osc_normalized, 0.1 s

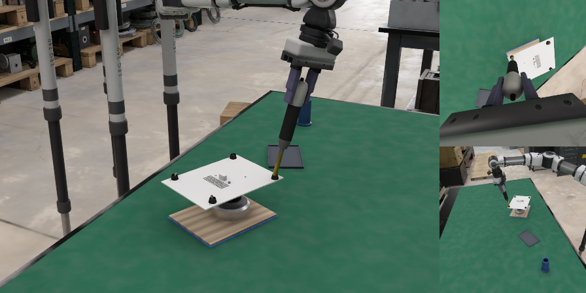R 767 -354 282, -18 -19 -97, -48 -84 25, 34. Base. Camera 1157 -1436 670, -43 81 -40, 88 47 -1

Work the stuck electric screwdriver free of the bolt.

[0.000, 0.000, 0.000, 0.000, 0.000, 0.000, 1.00, 0.000, 0.000, 0.000]
